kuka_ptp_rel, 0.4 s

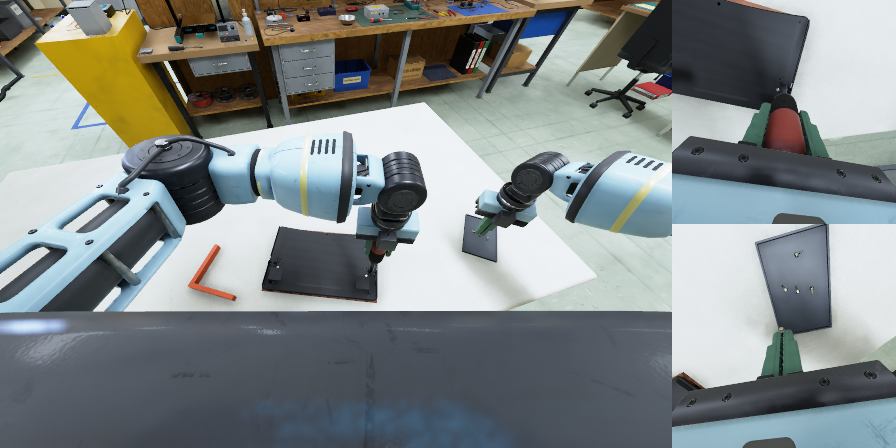R joints 100 62 -102 92 86 -69 -128, 483 -404 841, -1 1 -100, -37 -93 -1, 2. L joints 101 -2 -94 90 82 -86 86, 387 -96 911, -2 0 -100, -11 -99 0, 36. Torso joints 460. Base. Head 0 56. Camera 151 0 1364, 56 0 -83, 0 -100 0

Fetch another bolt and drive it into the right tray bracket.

R: PTP_REL {A1 -1.71, A2 -5.13, A3 2.51, A4 -3.74, A5 3.47, A6 -0.96, A7 21.21}
R: GRIP(0.0)
L: GRIP(0.2)
